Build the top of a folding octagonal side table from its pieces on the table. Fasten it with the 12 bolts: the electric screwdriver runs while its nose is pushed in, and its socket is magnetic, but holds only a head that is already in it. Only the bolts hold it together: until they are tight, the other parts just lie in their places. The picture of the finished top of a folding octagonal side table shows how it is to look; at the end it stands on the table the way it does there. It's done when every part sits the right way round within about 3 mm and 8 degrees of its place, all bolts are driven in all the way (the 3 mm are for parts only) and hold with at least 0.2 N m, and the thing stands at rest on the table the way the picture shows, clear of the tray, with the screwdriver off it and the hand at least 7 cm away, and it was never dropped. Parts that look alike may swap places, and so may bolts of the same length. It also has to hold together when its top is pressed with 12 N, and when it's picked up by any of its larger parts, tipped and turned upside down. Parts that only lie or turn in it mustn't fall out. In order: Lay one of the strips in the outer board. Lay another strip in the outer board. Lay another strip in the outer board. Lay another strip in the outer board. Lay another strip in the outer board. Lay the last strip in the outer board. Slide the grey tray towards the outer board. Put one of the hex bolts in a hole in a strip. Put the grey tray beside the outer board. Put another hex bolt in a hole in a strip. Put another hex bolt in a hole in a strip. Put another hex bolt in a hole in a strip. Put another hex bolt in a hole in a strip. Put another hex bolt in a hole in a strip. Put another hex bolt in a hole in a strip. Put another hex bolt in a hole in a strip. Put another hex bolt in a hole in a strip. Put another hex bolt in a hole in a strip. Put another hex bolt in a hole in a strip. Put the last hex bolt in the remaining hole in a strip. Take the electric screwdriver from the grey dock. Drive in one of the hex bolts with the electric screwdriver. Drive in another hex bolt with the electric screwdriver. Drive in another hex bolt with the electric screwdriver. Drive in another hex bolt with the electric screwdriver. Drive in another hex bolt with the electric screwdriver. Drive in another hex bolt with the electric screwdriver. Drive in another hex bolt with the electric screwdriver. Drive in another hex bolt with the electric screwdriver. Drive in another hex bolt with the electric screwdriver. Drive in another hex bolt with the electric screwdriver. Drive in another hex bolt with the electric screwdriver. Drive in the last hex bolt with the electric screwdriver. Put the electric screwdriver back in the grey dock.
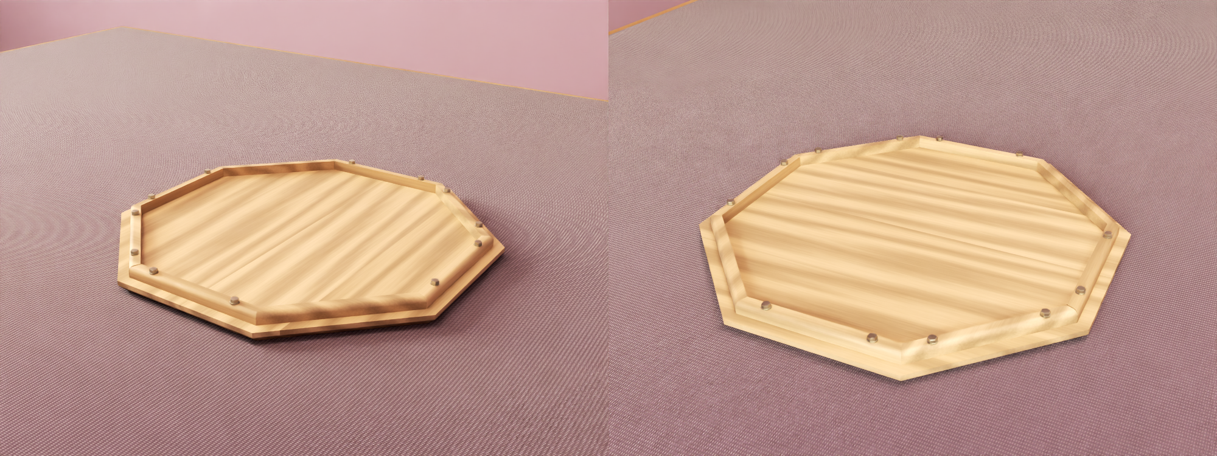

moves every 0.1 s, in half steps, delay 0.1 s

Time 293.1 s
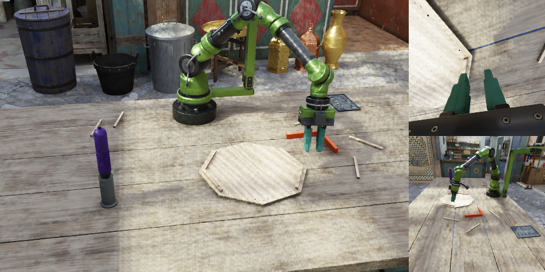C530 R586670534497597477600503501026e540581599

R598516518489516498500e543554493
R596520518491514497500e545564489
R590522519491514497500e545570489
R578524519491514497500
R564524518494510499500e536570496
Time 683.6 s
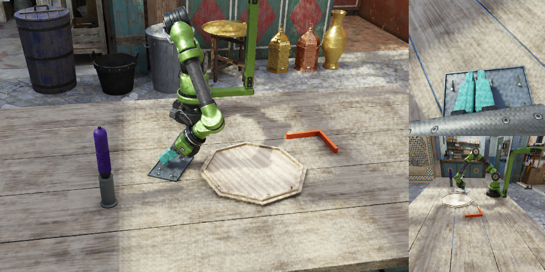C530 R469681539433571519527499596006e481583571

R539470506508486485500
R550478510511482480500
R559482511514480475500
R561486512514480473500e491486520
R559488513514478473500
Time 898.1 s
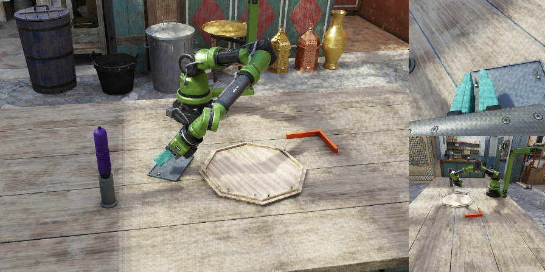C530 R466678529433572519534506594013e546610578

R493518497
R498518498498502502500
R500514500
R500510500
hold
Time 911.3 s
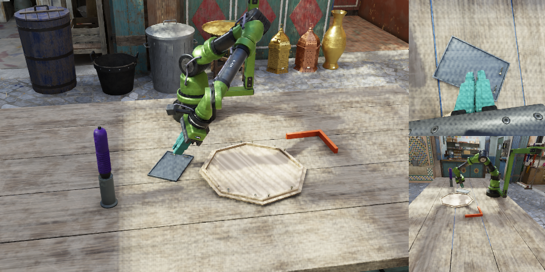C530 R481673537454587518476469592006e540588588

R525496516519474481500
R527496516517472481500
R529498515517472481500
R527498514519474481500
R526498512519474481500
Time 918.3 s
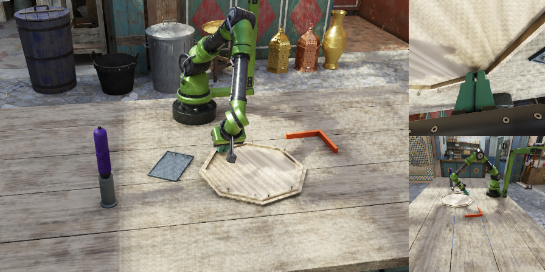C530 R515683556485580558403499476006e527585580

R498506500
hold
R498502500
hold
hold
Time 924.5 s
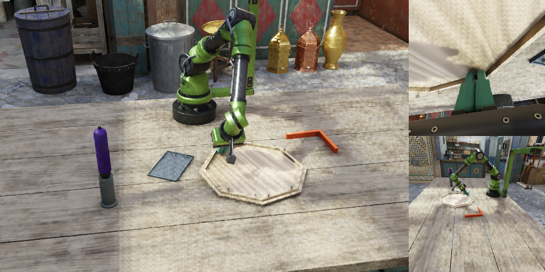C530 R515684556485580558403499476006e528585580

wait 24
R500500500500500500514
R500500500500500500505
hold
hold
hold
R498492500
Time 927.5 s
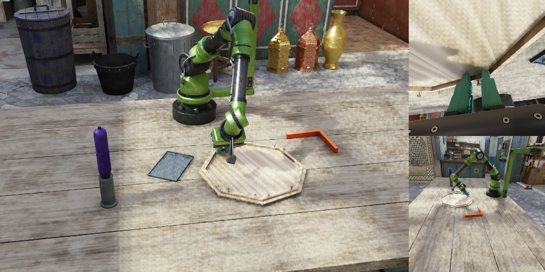C530 R515684556485580558403499476011e528585580

R498480500498500500500
R498470500496502503500
R496468499495508507500
R489476496494514511500
R483486493490518514500
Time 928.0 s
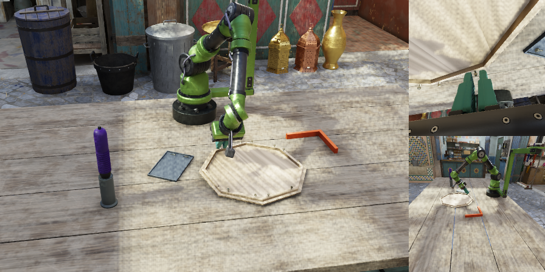C530 R514678556485581557402496479011e526581583

R478492491485522519500
R476496492483526521505
R476498492483526521500
R476496492484526523500
R477496494484526523500
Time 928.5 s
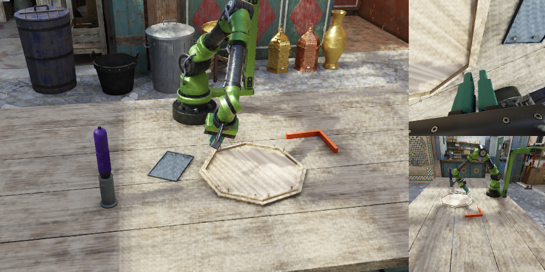C530 R509676554482585549402479502011e527579586

R477498494483528521497
R475498496483526521500
R475498496485526521500
R477498496485526521500
R475500498484526523500
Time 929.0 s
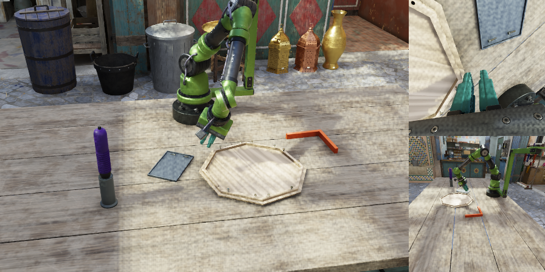C530 R502675553477588541413462531013e529578590

R475500498484526523500
R477500496483526521500
R475500498483526521500
R475498498484526523500
R477500498484528523500
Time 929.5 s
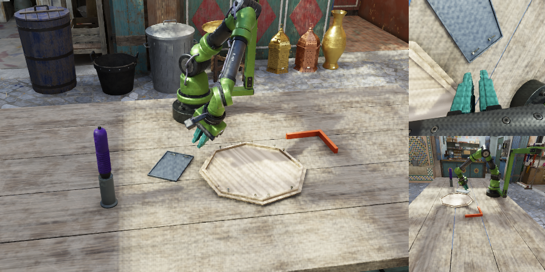C530 R495675552468588535432453557013e533579592

R478500500483528521500
R478500502483526521500
R478500502483526521500e517512503
R478502502486526523500
R478502502486526523500
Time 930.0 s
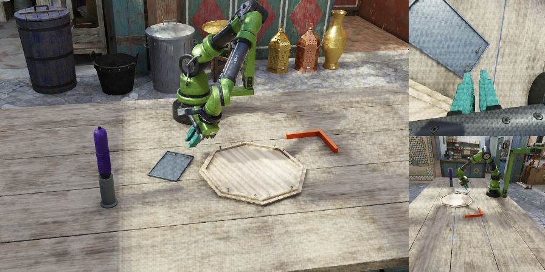C530 R489675552459586530460453579013e538582594

R478504502483526521500
R478504504483526521500
R479504506484526523500
R481504505484526523500
R480504503483528521500
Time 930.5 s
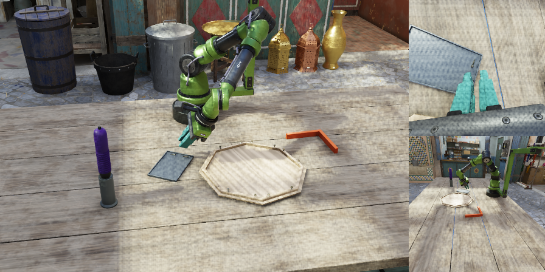C530 R483676552449581529491461592013e545589594

R478504504483528521500
R481504505483526521500
R481504505485526521500
R482506503485524521500
R484508503487522518500
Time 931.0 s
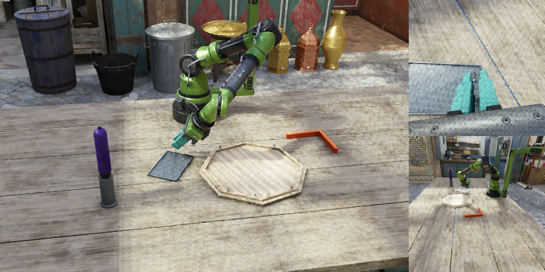C530 R478677554441575531521477595013e551599593

R488510504490516514500
R490512504493512509500
R494518503495508507500
R496520503
R498516502
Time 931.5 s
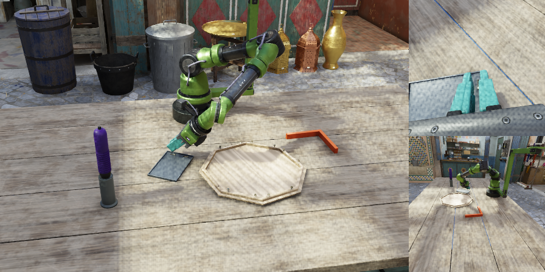C530 R474680554437570534537489592013e554606590

R500510500
hold
hold
R500500500
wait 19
Re489482496
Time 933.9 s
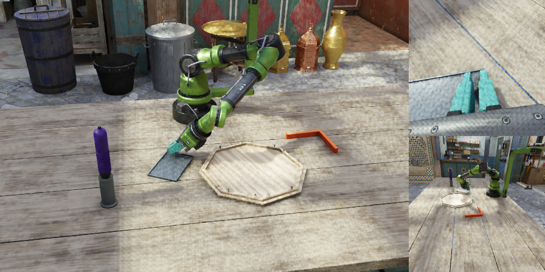C530 R474683554437570534537489592013e554608590

Re474458490
Re464446488
Re457444487
Re455448487
Re453452487
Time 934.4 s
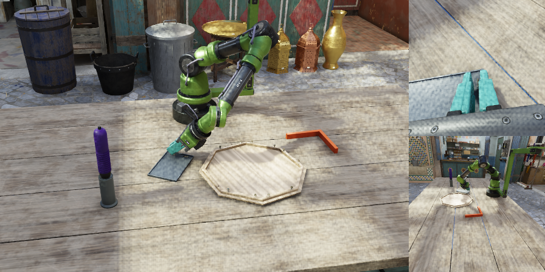C530 R474683555437570534538489592013e547598587

Re458460489
hold
hold
hold
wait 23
R500504502500502500500
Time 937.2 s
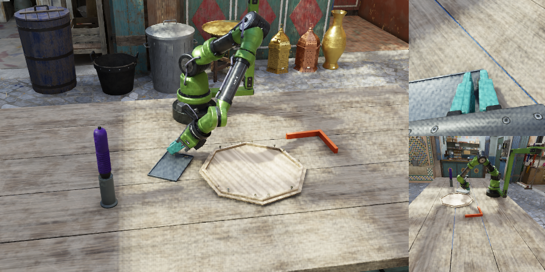C530 R474683555437570534538489592013e539590585

R500508502
R500508500500502500500e510514496
R502506500500504500500
R500506500e514516498
R500506500
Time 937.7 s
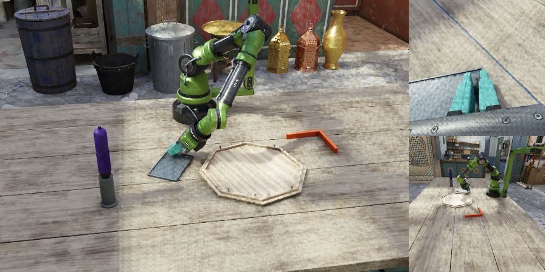C530 R475684555438570536540489591013e540592584

R500506500498502500500e512514500
hold
R500502500
Re504506499
R500502500500500500487
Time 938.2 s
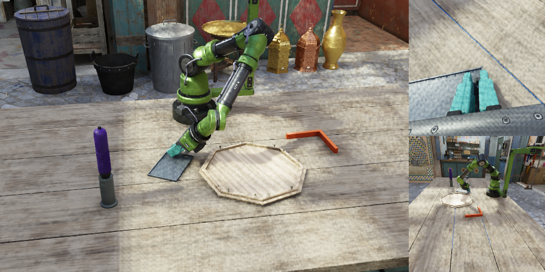C530 R474685555438570536541490591013e543595584

hold
hold
hold
hold
hold
R500504498
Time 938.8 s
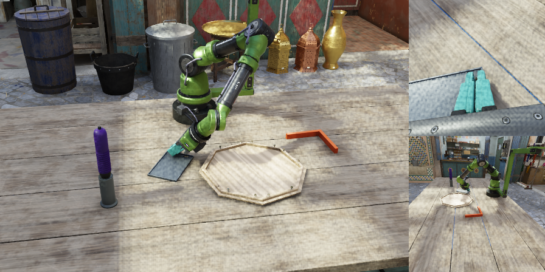C530 R474685555438570536541489591006e543596585

hold
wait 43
R500498500
R502488500e505498507
R503472495499500496500e507494515
R505460491501498492500e505486519
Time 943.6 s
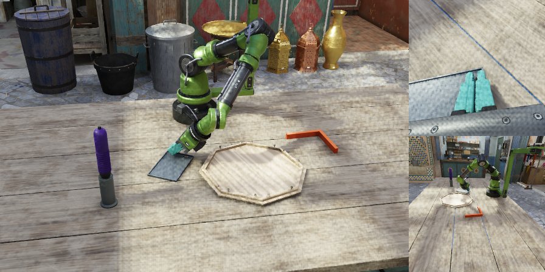C530 R475683555439570536541490591006e544595585

R511462482499494484500e497478517
R520470474498492478500e487476510
R525480467499492472500e482478501
R528486463498490466500
R532490460498490464500
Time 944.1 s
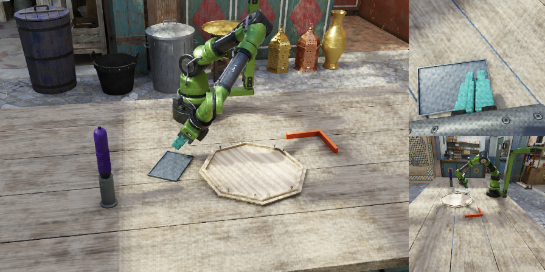C530 R479675548452582532532483593006e542590589

R532492458498490464500
R529494457498490464500
R529494457498490464500
R529494457498490464500
R529496457498490464500
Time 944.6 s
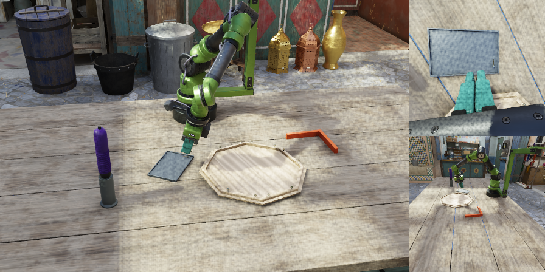C530 R488673537479594527516476596006e530582584

R529496457498490464500
R527498457496490462500
R527500457496490462500
R528502459498490464500
R530504459498490464500
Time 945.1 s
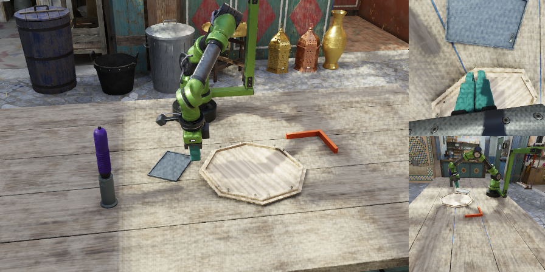C530 R496672525510597524497476597006e517582577

R530506459498490464500
R532508458498490464500
R532510458498490464500
R530512459496490466500
R526512463497490468500
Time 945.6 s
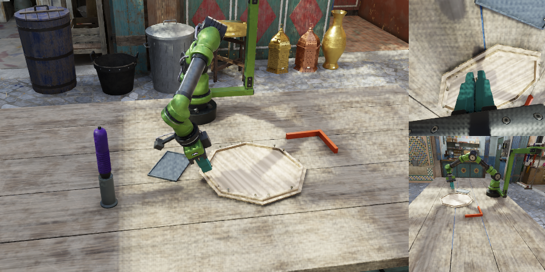C530 R504674514538589526480481596006e506589566

R521512470497492472500
R516514477499496480500
R512516484500498486500
R509518490501498492500
R505518495499498496500
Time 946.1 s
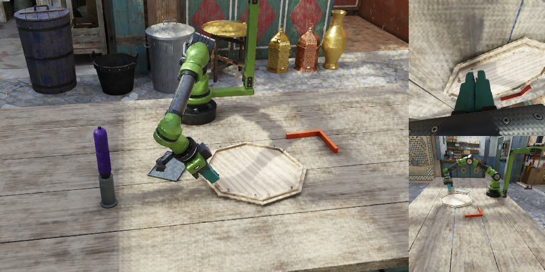C530 R509678507554580527471487595006e498598559

R502516498
R500512498
R500508498
hold
hold
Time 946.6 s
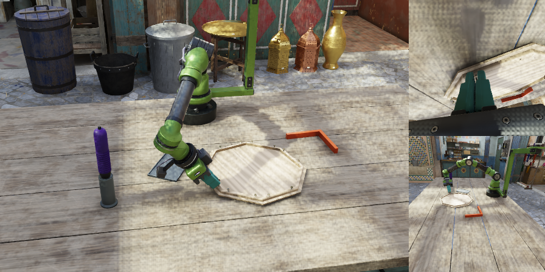C530 R509681506555579527471488595006e497601558

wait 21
R500502500
R500504502
R500506502
hold
R500502500
R500502500
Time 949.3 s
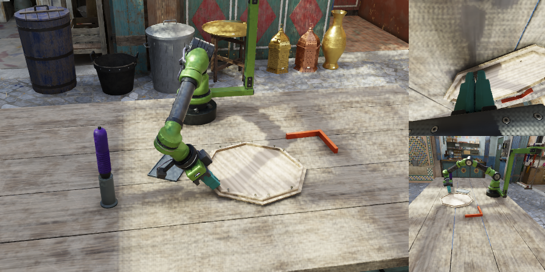C530 R509682507555579527470488595006e498602558

hold
hold
hold
R498504500
hold
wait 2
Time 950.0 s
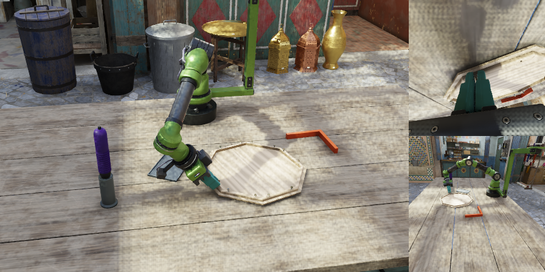C530 R509682507555579527470488595006e497602557

R500506498
hold
R500508500
R498510502
R498512502
R498514502
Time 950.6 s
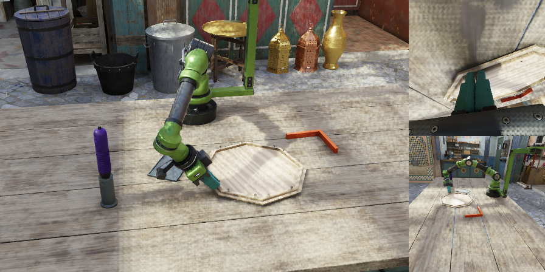C530 R509682506555579527470488595006e497602557

R500500500500500502500
R500500502
hold
hold
hold
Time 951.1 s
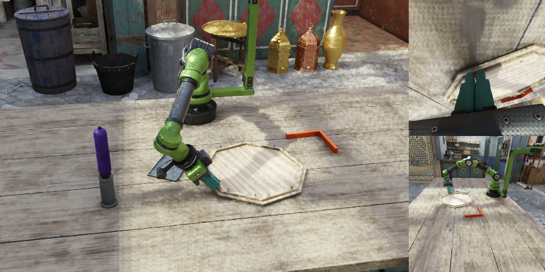C530 R509682507555579527470488595006e497602557

hold
hold
hold
hold
hold
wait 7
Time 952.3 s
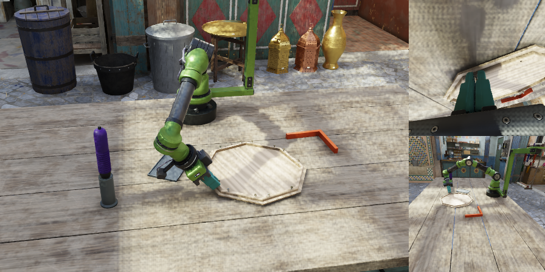C530 R509682507555579527470488595006e497602557

hold
hold
hold
hold
hold
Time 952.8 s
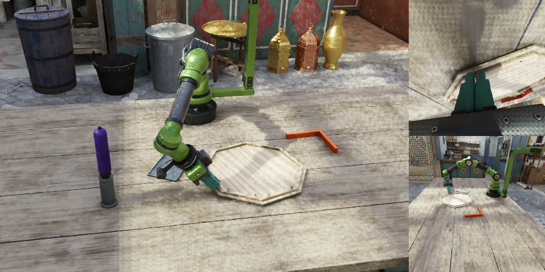C530 R509682507555579527470488595006e497602557

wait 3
R498500500
R498498502
hold
R500500500
R500502498
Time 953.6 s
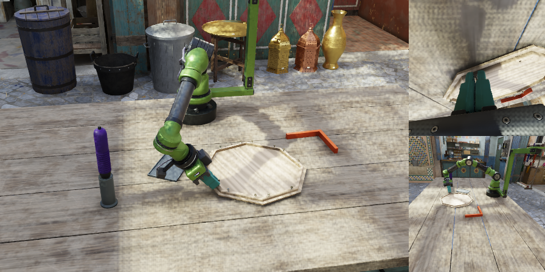C530 R509682507555579527470488595006e497601558

hold
hold
R500500502
R498502502
R498502500
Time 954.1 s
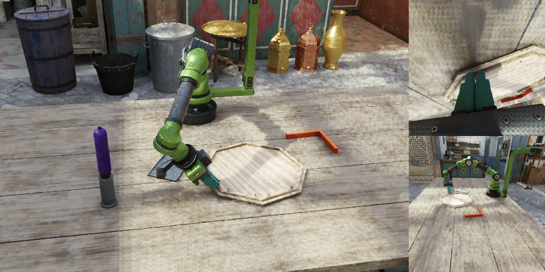C530 R509682507555579527470488595006e497602558

hold
R498502498
hold
R500504500
hold
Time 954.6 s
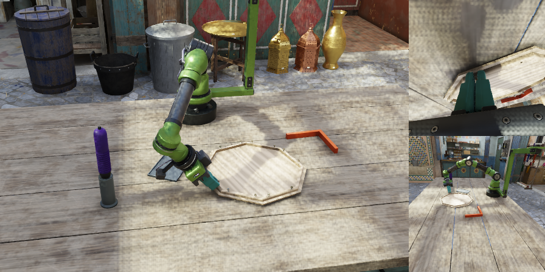C530 R509683506555579527470488595006e497602557

R500502502
R500502502
R500504500
R500504500
hold
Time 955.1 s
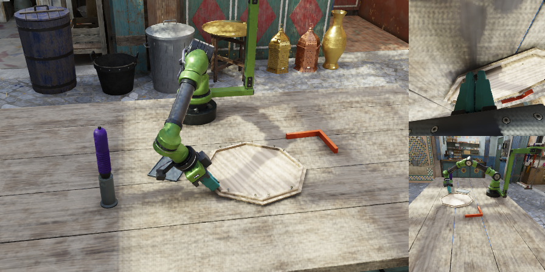C530 R509684507555579527470488595006e497602557

hold
hold
hold
hold
hold
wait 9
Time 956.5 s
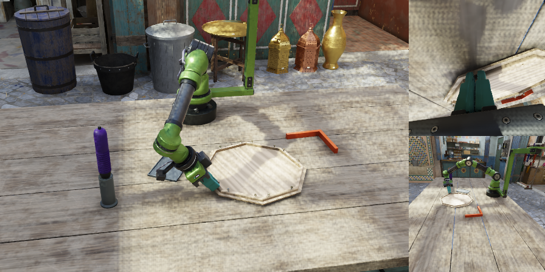C530 R509684507555579527470488595006e497603557

hold
hold
hold
hold
hold
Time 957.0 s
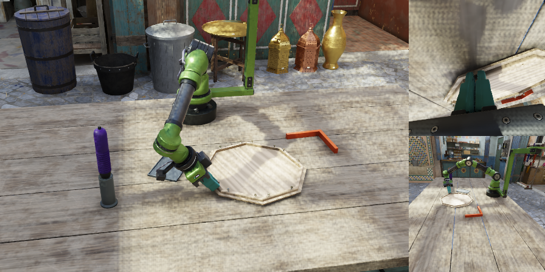C530 R509684507555579527470488595006e497603557

hold
hold
hold
hold
hold
hold
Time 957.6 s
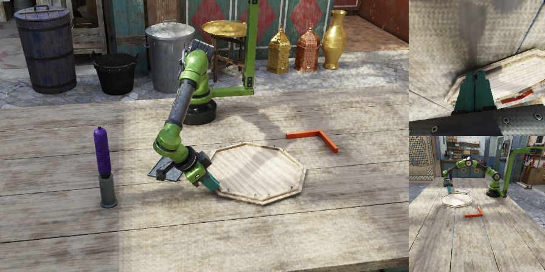C530 R509684507555579527470488595006e497603557

hold
hold
hold
hold
hold
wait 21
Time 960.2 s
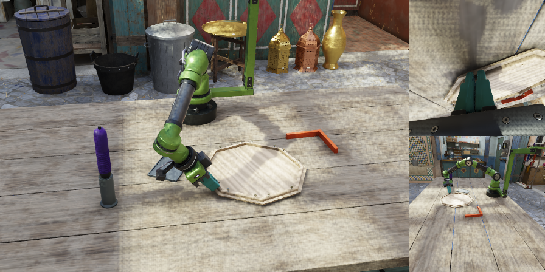C530 R509684507555579527470488595006e497603557

hold
hold
hold
hold
hold
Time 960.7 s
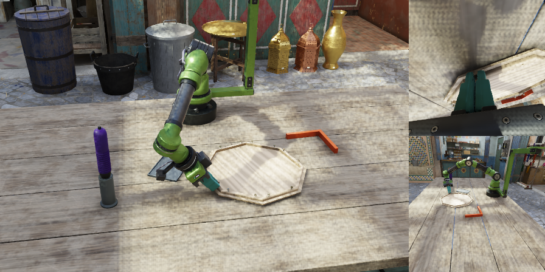C530 R509684507555579527470488595006e497603557

hold
hold
hold
hold
hold
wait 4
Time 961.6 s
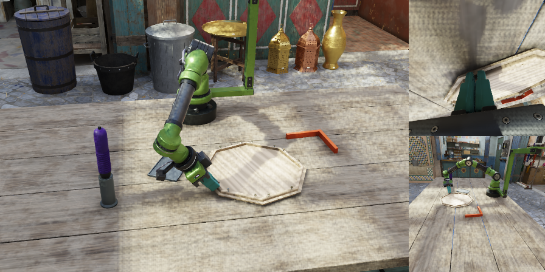C530 R509684507555579527470488595006e497603557

hold
hold
hold
hold
hold
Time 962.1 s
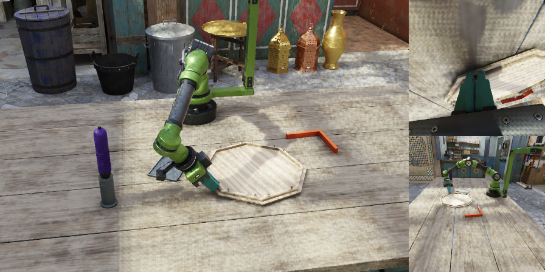C530 R509684507555579527470488595006e497603557

hold
hold
hold
hold
hold
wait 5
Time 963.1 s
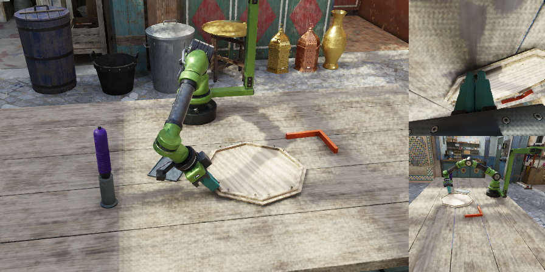C530 R509684507555579527470488595006e497603557

hold
hold
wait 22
R500500500500502500514
R500500500500502500505
R500500500500500500500
